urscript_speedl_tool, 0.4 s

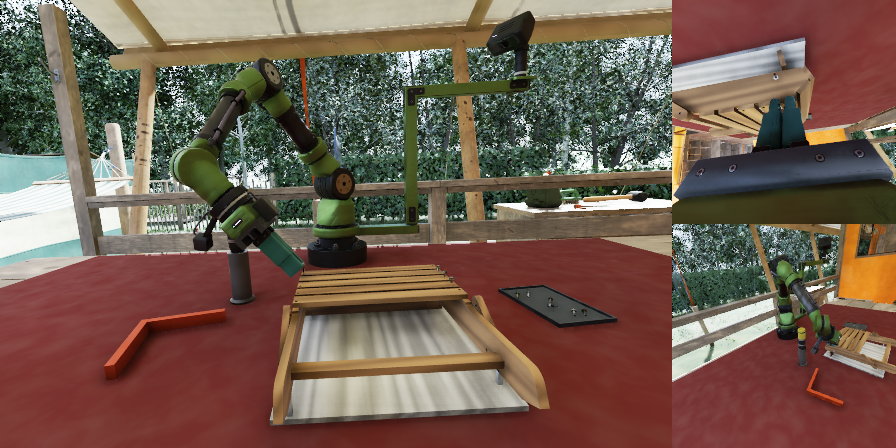R -78 146 498, 65 76 2, -2 0 100, 6. Camera 243, -1 16 99, 100 5 0

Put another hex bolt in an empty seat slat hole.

speedl(in_tool([0.009, 0.002, 0.010, 0.00, 0.00, 0.00]), a=5)
rq_move(255)
